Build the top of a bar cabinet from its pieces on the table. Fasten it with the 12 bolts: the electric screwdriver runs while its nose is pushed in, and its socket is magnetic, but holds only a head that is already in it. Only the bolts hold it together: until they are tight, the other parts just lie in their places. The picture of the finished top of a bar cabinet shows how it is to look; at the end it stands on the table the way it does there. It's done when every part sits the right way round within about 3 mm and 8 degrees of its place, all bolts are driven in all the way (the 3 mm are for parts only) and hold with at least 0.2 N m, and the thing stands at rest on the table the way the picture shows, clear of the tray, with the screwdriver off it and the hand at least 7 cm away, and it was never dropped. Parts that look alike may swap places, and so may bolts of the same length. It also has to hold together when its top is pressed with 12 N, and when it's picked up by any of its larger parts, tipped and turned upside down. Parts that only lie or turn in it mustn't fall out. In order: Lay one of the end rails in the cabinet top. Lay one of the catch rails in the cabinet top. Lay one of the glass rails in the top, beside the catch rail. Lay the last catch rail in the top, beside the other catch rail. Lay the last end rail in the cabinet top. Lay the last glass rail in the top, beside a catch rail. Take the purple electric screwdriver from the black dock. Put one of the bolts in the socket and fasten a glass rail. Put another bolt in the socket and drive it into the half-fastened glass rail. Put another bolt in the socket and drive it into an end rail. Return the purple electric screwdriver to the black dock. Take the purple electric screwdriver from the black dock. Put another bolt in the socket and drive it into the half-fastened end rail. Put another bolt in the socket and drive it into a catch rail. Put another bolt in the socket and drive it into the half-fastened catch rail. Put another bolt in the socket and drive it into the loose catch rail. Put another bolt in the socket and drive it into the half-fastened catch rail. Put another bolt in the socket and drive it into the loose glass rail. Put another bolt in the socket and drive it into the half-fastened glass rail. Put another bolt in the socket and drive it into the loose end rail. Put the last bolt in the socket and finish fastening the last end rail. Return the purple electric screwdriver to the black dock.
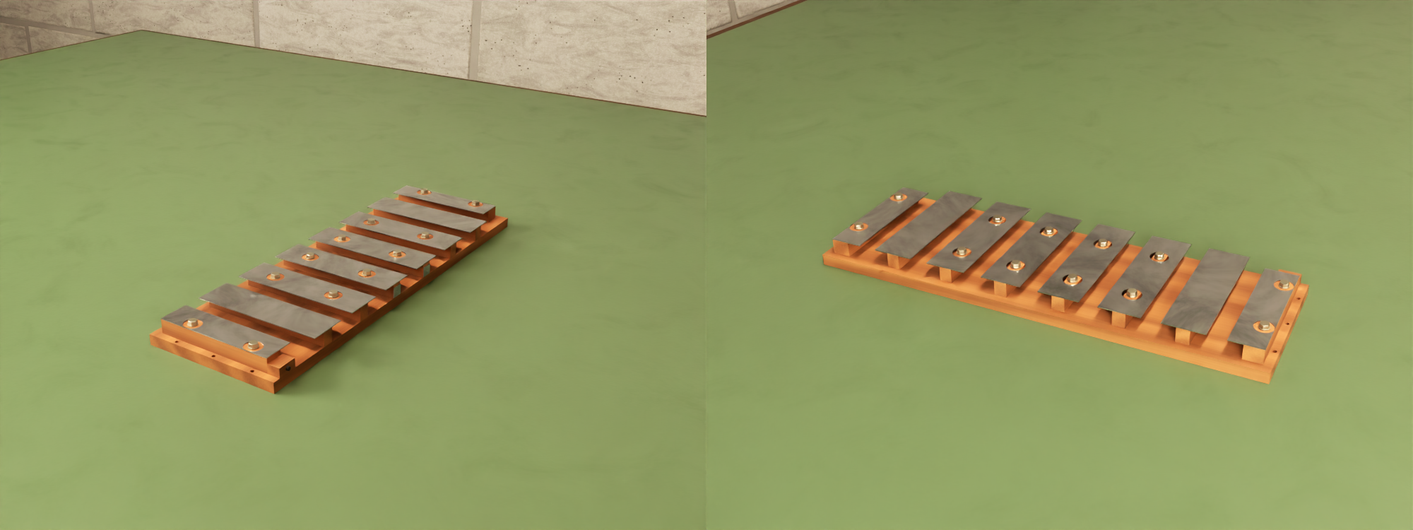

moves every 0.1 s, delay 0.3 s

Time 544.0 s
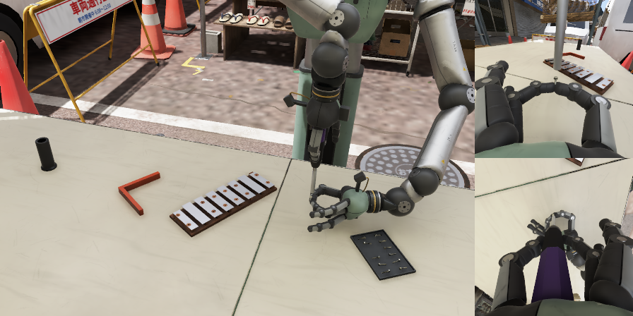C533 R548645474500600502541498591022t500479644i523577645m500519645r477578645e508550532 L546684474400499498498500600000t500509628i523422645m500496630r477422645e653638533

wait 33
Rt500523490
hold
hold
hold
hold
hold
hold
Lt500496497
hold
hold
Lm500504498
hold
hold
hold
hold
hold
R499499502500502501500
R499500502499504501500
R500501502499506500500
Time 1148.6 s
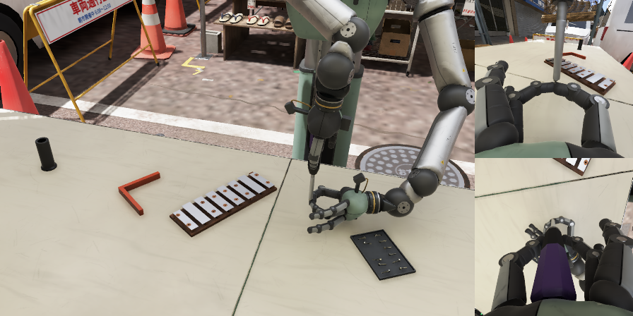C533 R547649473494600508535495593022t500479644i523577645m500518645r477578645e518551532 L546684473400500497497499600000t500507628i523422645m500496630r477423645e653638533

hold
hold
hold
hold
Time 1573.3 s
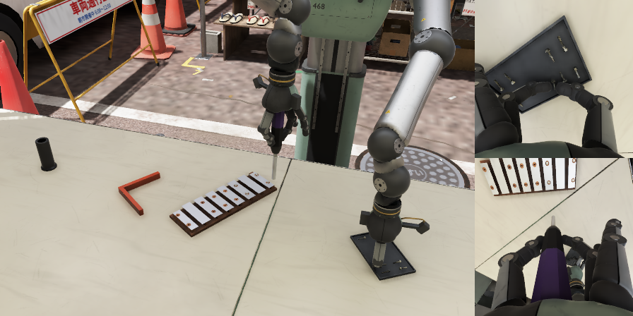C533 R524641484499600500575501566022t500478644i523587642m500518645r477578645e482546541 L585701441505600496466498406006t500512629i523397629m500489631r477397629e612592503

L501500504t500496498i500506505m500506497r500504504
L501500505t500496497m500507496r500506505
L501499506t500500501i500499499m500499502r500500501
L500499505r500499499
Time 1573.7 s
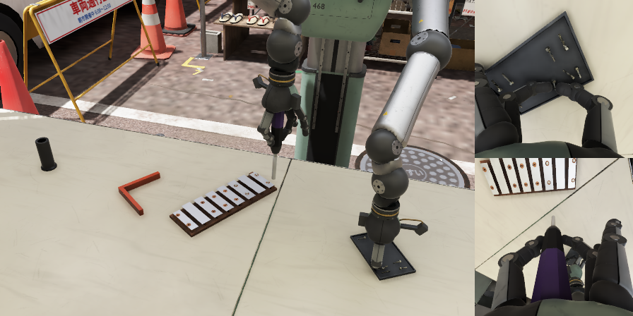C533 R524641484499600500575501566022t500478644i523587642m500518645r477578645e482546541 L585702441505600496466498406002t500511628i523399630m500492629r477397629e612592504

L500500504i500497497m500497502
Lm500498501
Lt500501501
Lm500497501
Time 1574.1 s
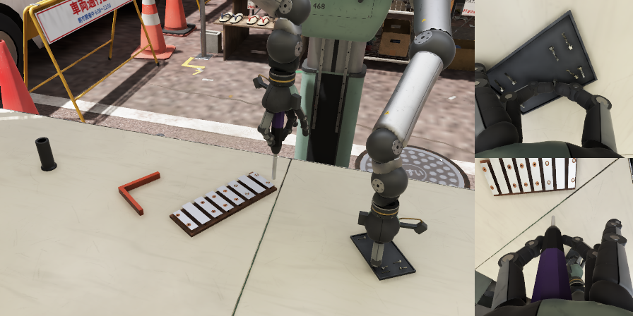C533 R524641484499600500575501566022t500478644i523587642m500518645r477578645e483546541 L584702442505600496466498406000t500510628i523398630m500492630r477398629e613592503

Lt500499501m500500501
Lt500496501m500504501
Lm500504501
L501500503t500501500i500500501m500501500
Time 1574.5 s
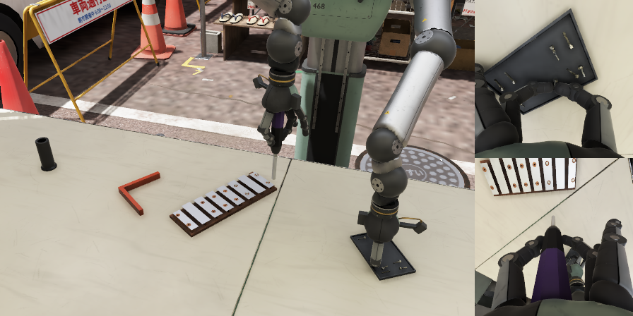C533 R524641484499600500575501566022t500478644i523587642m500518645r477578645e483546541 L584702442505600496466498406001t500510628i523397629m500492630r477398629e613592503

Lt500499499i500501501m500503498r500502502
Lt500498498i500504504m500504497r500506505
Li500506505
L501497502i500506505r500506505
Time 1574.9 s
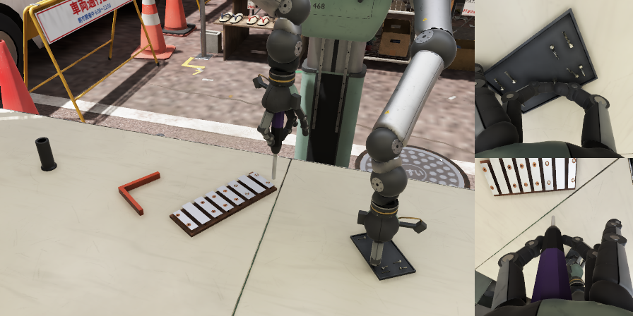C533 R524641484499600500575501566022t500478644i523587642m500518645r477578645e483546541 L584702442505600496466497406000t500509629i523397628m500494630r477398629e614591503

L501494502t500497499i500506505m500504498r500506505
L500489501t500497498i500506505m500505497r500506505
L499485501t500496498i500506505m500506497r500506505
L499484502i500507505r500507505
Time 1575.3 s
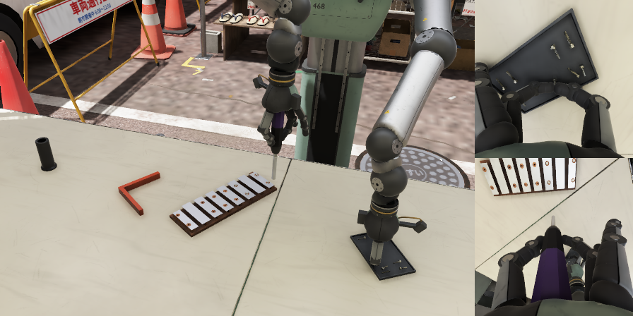C533 R524641484499600500575501566022t500478644i523587642m500518645r477578645e483546541 L584701443505600496466498406000t500508628i523402633m500494630r477402633e614591502

L500486502r500506504
L501492502
L501496502i500504502r500504502
Li500504503r500504502
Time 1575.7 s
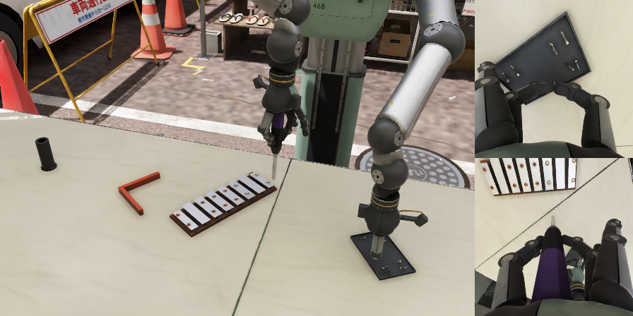C533 R524641484499600500575501566022t500478644i523587642m500518645r477578645e482546541 L584695442505600495466497406000t500508628i523410639m500494630r477410639e617586501

Li500505503r500505503
Lm500506496r500505503
Li500500499
Li500500499r500502501
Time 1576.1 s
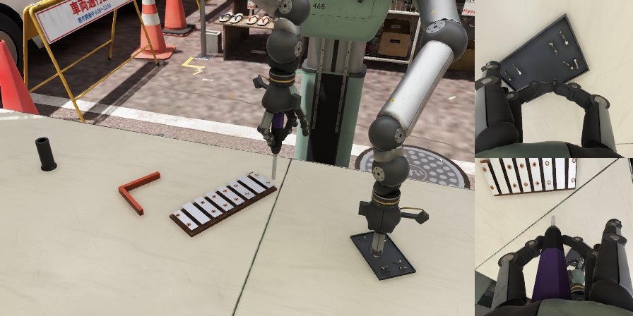C533 R524641484499600500575501566022t500478644i523587642m500518645r477578645e482546541 L584695442505600496466498406000t500508628i523414642m500494630r477415642e617585501

Li500502501
Li500505503
Li500505503r500501500
Li500503501
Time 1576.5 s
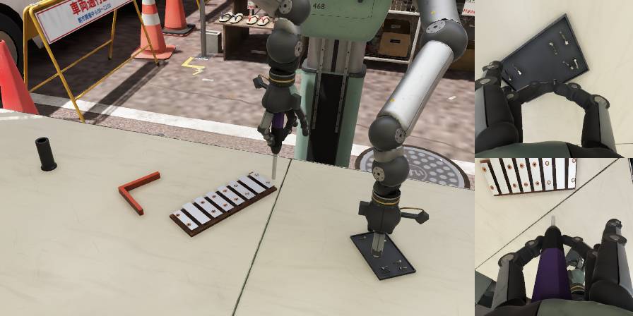C533 R524641484499600500575501566022t500478644i523587642m500518645r477578645e482546541 L584695442505600496466498406000t500508628i523416642m500494630r477419644e617585501

Lt500498499i500499499m500504498r500499499
Rm500465480 Li500495497r500496498
Li500494497r500495497
Li500495497r500495497
Li500496498
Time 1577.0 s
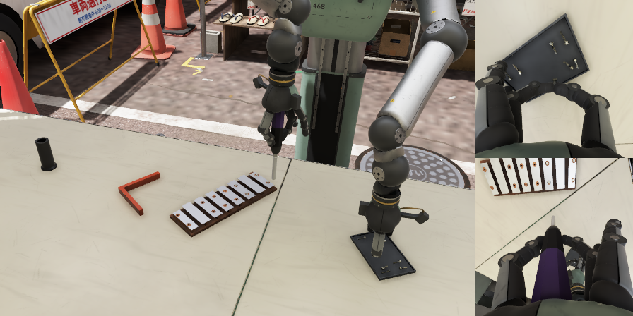C533 R524641484499600500575501566022t500478644i523587642m500518645r477578645e482546541 L584695442505600496466498406000t500508628i523420644m500494630r477419644e617585501

Lr500497499
Li500498499m500505497r500498499
hold
hold
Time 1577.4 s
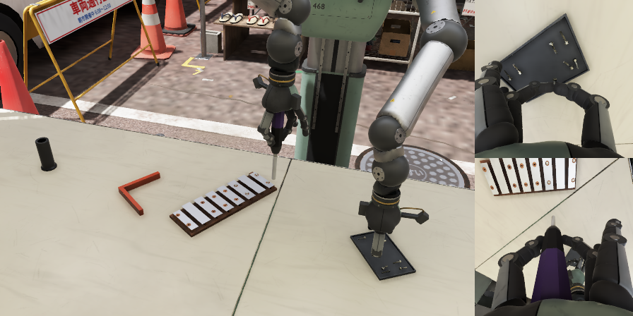C533 R524641484499600500575501566022t500478644i523587642m500518645r477578645e482546541 L584695442505600496466498406000t500508628i523413641m500494630r477412640e617585501

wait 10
Lr500501500
Li500501500r500501501
Lr500501501
Li500501501
hold
Lr500501500
hold
Lr500501500
hold
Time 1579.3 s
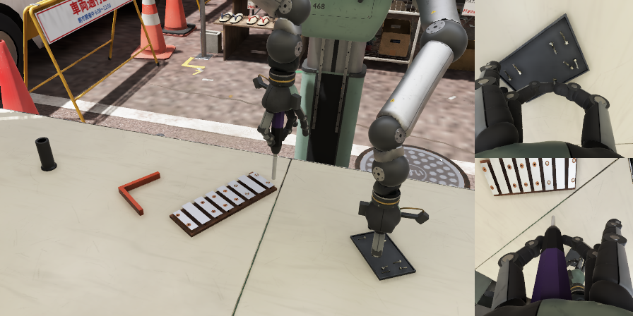C533 R524641484499600500575501566022t500478644i523587642m500518645r477578645e482546541 L584695442505600496466498406000t500508628i523413641m500494630r477414641e617585501

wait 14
L501498502500499500500
R501498501500501500500 L501496503500498501500
R501498501500502500500e505499499 L500492504500495502500
R504498500500504500500 L497489507500487506500
R507497499500506500500e509497496 L494488510501479511500
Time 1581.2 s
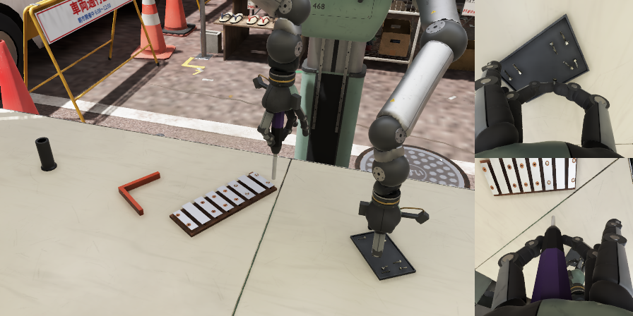C533 R524641484499600500576501565022t500478644i523587642m500518645r477578645e483546541 L584694442504600496467497406000t500508628i523414641m500494630r477415641e618585500

R511497497500508500500e513494495 L491489512503469516500
R512498496499509500500 L489493515505461520500
R511498496499510500500 L488496516510456522500
R511498496500510500500 L485496515514455524500
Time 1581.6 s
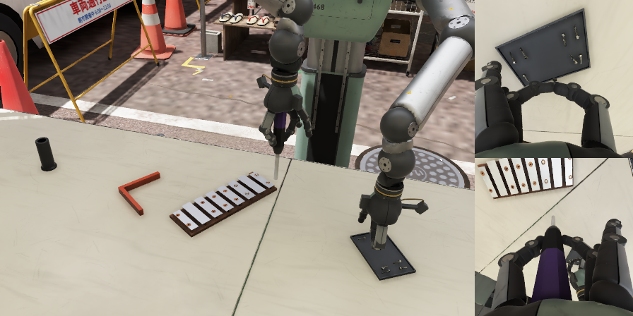C533 R527641483500600500581500558022t500478644i523587642m500518645r477578645e486544540 L580690446490599496499496400000t500508628i523414641m500494630r477415641e632583499

R510499497500509500500 L484497516518456524500
R511499497500508500500 L484496516521457524500
R511499497500507500500 L484496517525459523500
R512500496500505500500 L484498518528462523500e522531519
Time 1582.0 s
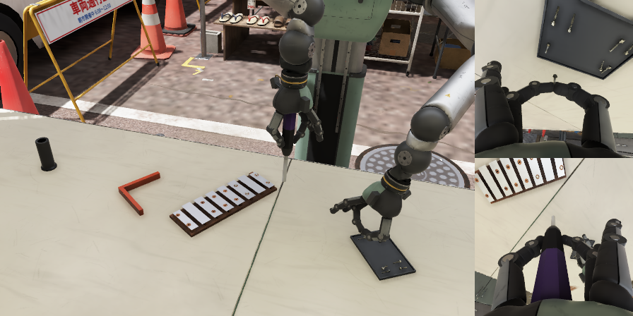C533 R531641481499600500588501547022t500478644i523587642m500518645r477578645e489545539 L574688451463593497553519417000t500508628i523414641m500494630r477415641e649590502

R511500496499503500500 L483499517531464524500
R511499496 L483498515534466523500t500497499i500501500m500506496r500502501
R511500496 L483498516537469523500i500502501r500504502
R511501496 L482498517540472524500i500504502r500505503
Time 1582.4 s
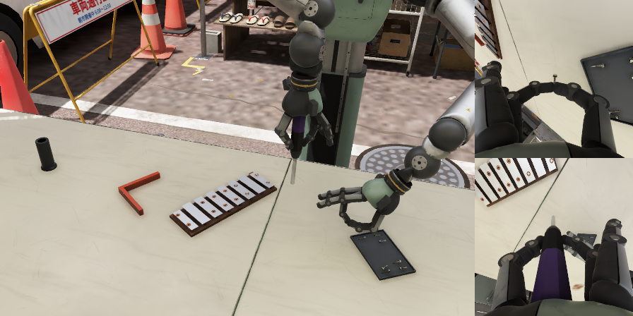C533 R537642478499600500592501538022t500478644i523587642m500518645r477578645e495548536 L565686458431572498572568485000t500508628i523414641m500494630r477415641e664607512

R510501497 L483498517541477523500t500498499m500505496r500502502
R509501497 L483498518544480523500i500501500r500499500
R508502498 L481498519545483522500r500498499
R508502498 L482499519545487522500i500498499r500498499
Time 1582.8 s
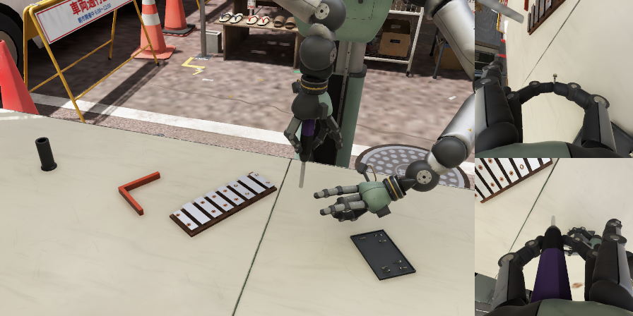C533 R542642476499600499592501538022t500478644i523587642m500518645r477578645e500549534 L558685464411545498537575555000t500508629i523417643m500494630r477419644e665623523

R506502498 L484498517541492520500m500505497r500498499
R503502499 L486499515536495517500
R501502500 L489499511527498513500r500499499
R500502501t500523491e505501499 L494499508517499508500i500499500
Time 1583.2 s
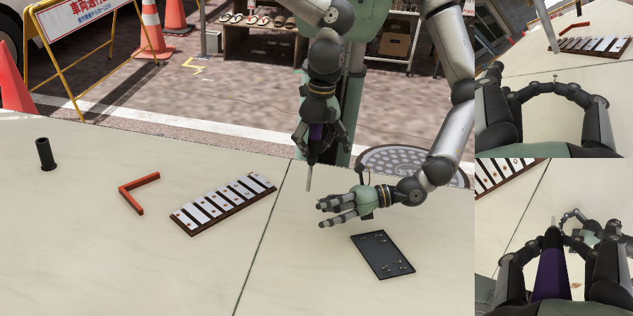C533 R546644474499600499592501538022t500478644i523587642m500518645r477578645e505550533 L550684472401513498502529596000t500508628i523416642m500494630r477416643e657636532

R499502502 L497497504509500504500
hold
Li500499499
Rt500523490 Li500498499
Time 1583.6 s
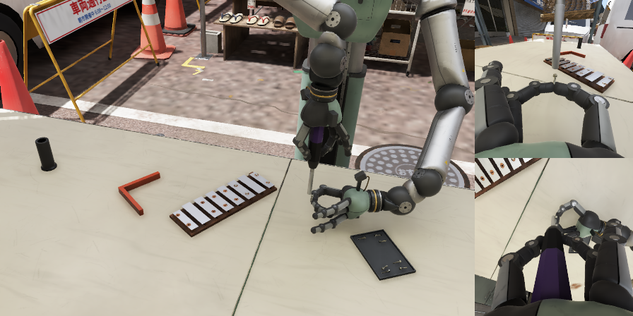C533 R546646474499600499592501538022t500478644i523587642m500518645r477578645e506551533 L547684475400500498498499600000t500508628i523415642m500494630r477416642e651640535

L499499501i500499499
hold
Li500499499
Li500501500
hold
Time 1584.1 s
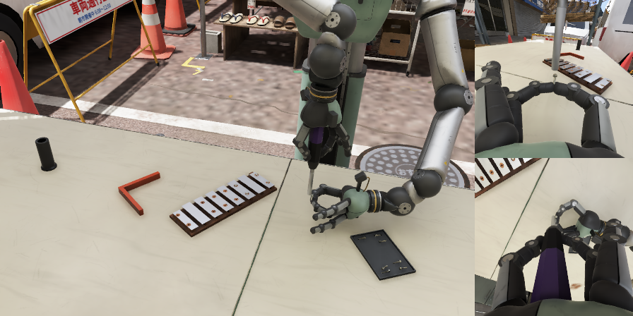C533 R546646474499600499592501538022t500478644i523587642m500518645r477578645e505551533 L547684474400499498498499600000t500508628i523413641m500494630r477415642e651639534

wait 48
R500499502
hold
R501499502501500499500
R502499502
R501500502
hold
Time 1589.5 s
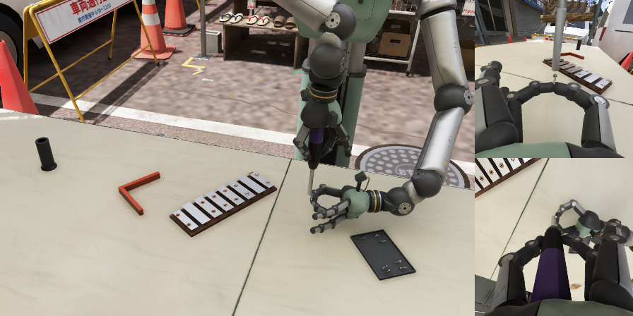C533 R546646474500600500592500538022t500478644i523587642m500518645r477578645e506551533 L547683474400500498498499600000t500508628i523415641m500494630r477415642e651639534

hold
hold
hold
hold
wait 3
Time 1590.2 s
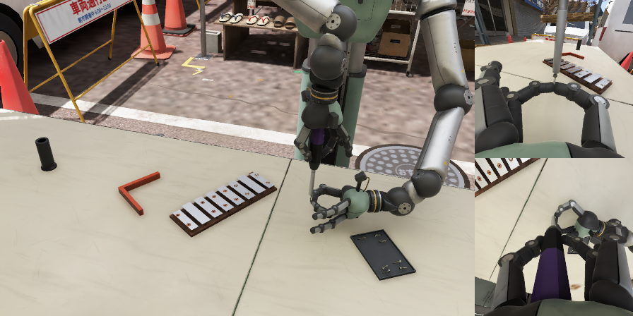C533 R547647474500600500592500538022t500478644i523587642m500518645r477578645e506552533 L547684474400500498498499600000t500508628i523415641m500494630r477415642e651639534

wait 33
Lm500505496
hold
hold
hold
hold
hold
hold
hold
hold
Rm500466481
hold
hold
hold
hold
hold
hold
hold
R500498502
R501498502
R502498502
R502498502
hold
R501498502
hold
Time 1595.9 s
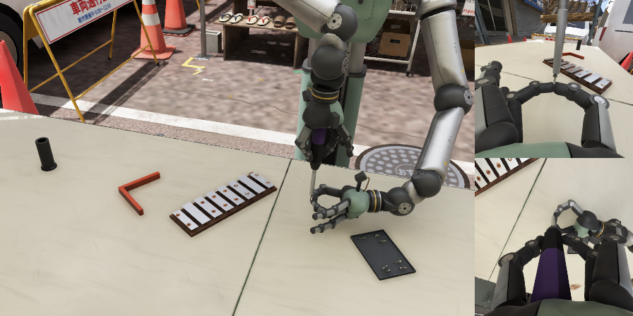C533 R548646474500600500592500538022t500478644i523587642m500518645r477578645e506552533 L547684474400500498498499600000t500508628i523415641m500494630r477415642e651639534

hold
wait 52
R499498502499499500500
R499499502499498500500
R498499501500497500500
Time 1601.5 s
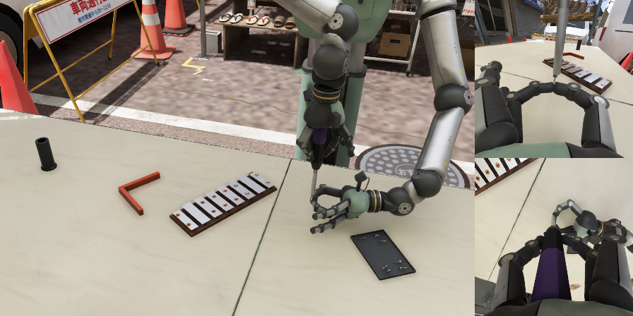C533 R548646474500600500592500538022t500478644i523587642m500518645r477578645e507552532 L547684474400500498498499600000t500508628i523415641m500494630r477415642e651639534

R498501501500497500500
R499502501
hold
hold
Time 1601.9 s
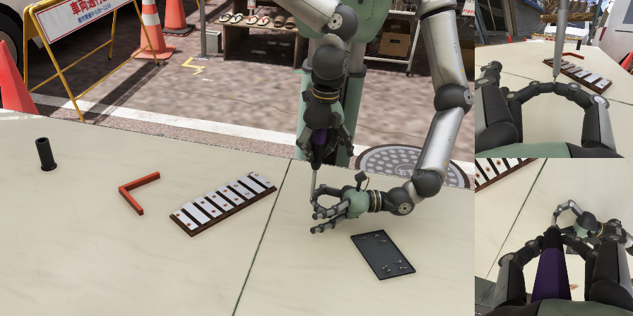C533 R548647474500600500591500542022t500478644i523587642m500518645r477578645e506552533 L547683474400500498498499600000t500508628i523415641m500494630r477415642e651639534

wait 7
Lm500506496
Li500502501r500502501
Li500504502r500504502
Li500505503r500505503
Li500505503r500504502
Lr500503502
Li500503501r500502501
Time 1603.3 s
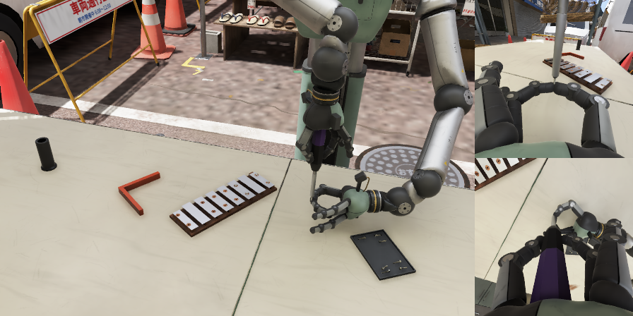C533 R548647474500600500591500542022t500478644i523587642m500518645r477578645e506552532 L547684474400499498498499600000t500508629i523417642m500494630r477418643e651639534

Lr500502501
hold
hold
hold
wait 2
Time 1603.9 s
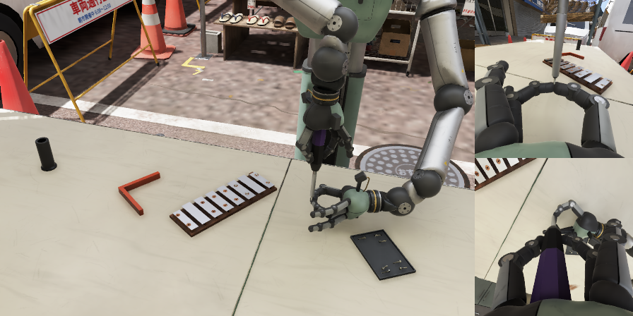C533 R548647474500600500591500542022t500478644i523587642m500518645r477578645e506552532 L547684474400499498498499600000t500508629i523422645m500494630r477422645e651639534

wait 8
R500498502
R500496501
hold
hold
hold
hold
hold
hold
R499498502
hold
hold
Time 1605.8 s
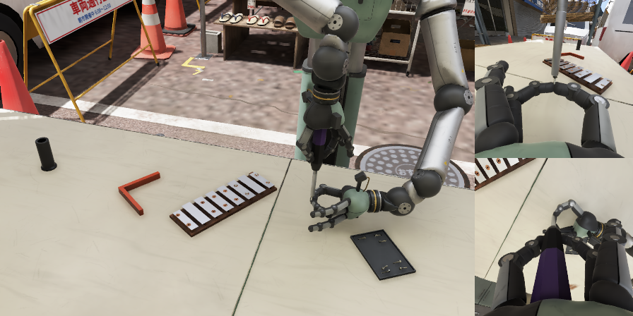C533 R548647474500600500591500542022t500478644i523587642m500518645r477578645e507552532 L547684474400500498498499600000t500508629i523422645m500494630r477422645e651639534

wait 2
R499497502
R499496502500501500500
R499496502500503500500
R499496502500505500500
R499498502500506500500
R499499502500506500500
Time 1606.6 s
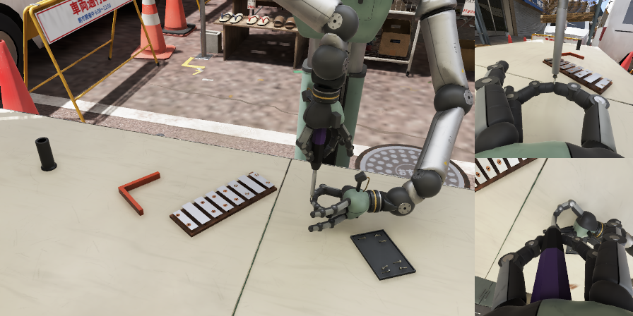C533 R548646474500600500592500540022t500478644i523587642m500518645r477578645e506551533 L547684474400500498498499600000t500508629i523422645m500494630r477422645e651639534

hold
hold
hold
hold
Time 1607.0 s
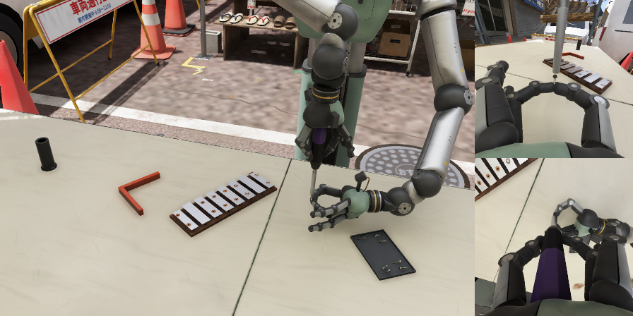C533 R548646474500600500594500533022t500478644i523587642m500518645r477578645e506552532 L547684474400500498498499600000t500508629i523422645m500494630r477422645e651639534

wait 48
R499499502
R499500502
R500502502
R500503501
R500502501
hold
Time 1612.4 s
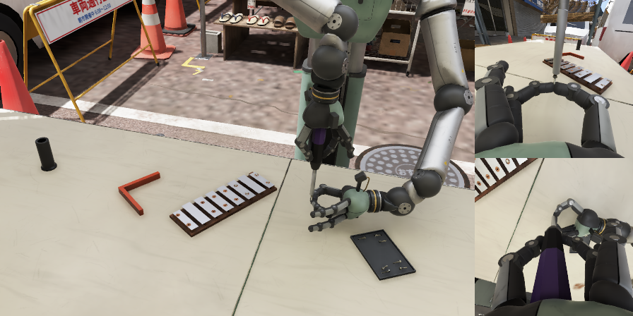C533 R548647474500600500594500533022t500478644i523587642m500518645r477578645e506552532 L547683474400500498498499600000t500508629i523422645m500494630r477422645e651639534

hold
hold
R499499502
hold
hold
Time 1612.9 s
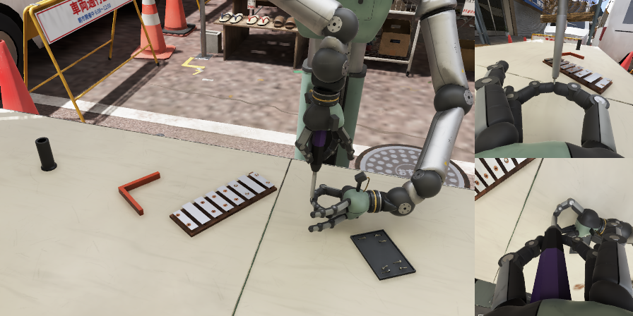C533 R548648474500600500594500533022t500478644i523587642m500518645r477578645e506553532 L547684474400499498498499600000t500508629i523422645m500494630r477422645e651639534

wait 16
Rt500524490
hold
hold
hold
Lt500497498
hold
hold
R499498502
R499497502500499500500
R499496502500495500500
R499495502500490500500
R499496502500488500500
R499498502500489500500
R499498501499493500500
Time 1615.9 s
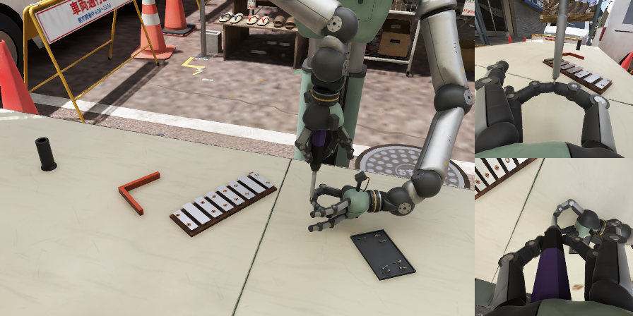C533 R548647474500600500592500538022t500478644i523587642m500518645r477578645e506552532 L547683474400499498498499600000t500508629i523422645m500494630r477422645e651639534

hold
R500498502500500500500
hold
hold
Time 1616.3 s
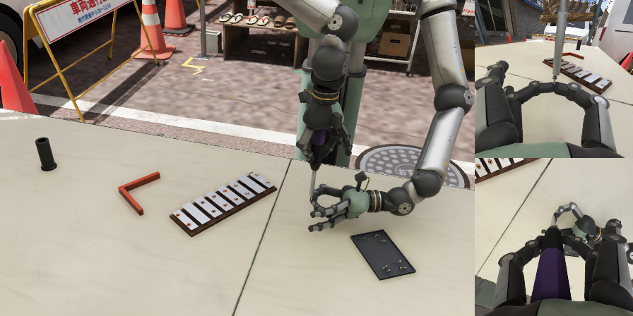C533 R548647474500600500587501550022t500478644i523587642m500518645r477578645e506551533 L547683474400499498498499600000t500508629i523422645m500494630r477422645e651639534

R499498501
hold
hold
hold
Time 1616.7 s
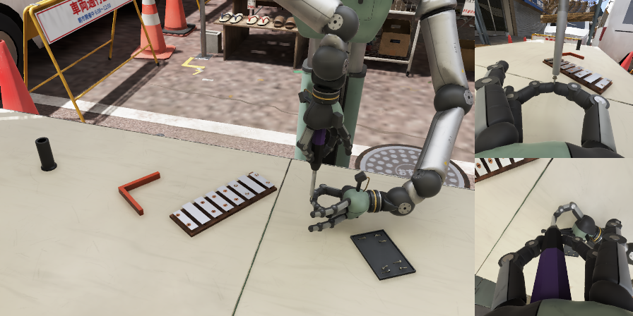C533 R548647474500600500587500550022t500478644i523587642m500518645r477578645e507551533 L547684474400499498498499600000t500508629i523422645m500494630r477422645e651639534

Lm500506497
hold
hold
hold
hold
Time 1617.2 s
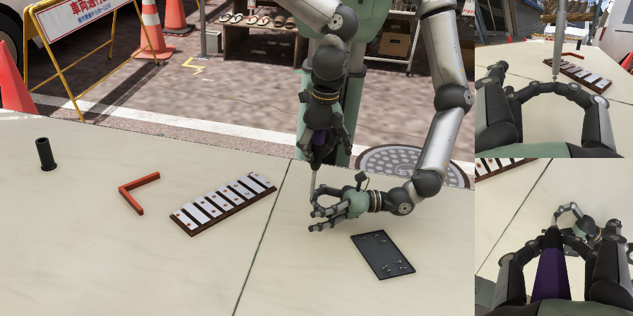C533 R548647474500600500587500550022t500478644i523587642m500518645r477578645e507551533 L547684474400500498498499600000t500508629i523422645m500494630r477422645e651639534

hold
hold
hold
hold
hold
hold
hold
hold
hold
hold
hold
hold
hold
hold
hold
hold
hold
hold
hold
Lm500505497
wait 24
R499499502
R499501502
R500502502
R500502502
hold
R499500502
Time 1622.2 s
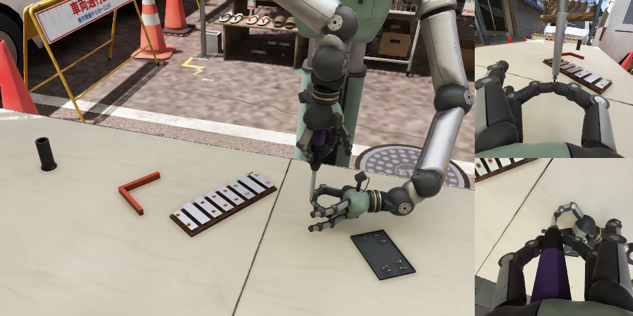C533 R548648474500600500587500550022t500478644i523587642m500518645r477578645e507552532 L547683474400500498498499600000t500508629i523422645m500494630r477422645e651639534

hold
hold
hold
hold
hold
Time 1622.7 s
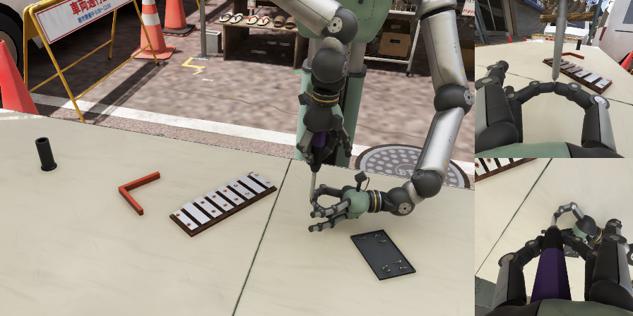C533 R548648474500600500587500550022t500478644i523587642m500518645r477578645e507552532 L547684475400500498498499600000t500508629i523422645m500494630r477422645e651639534

hold
hold
hold
hold
hold
hold
hold
hold
hold
hold
hold
hold
hold
hold
hold
hold
hold
hold
hold
hold
hold
hold
hold
hold
hold
hold
hold
hold
hold
hold
hold
hold
hold
hold
hold
Rm500466482
hold
hold
hold
hold
hold
Lt500496497
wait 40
R499498502
R499497502
R499496502
R499495501
R499495501
hold
R500497502
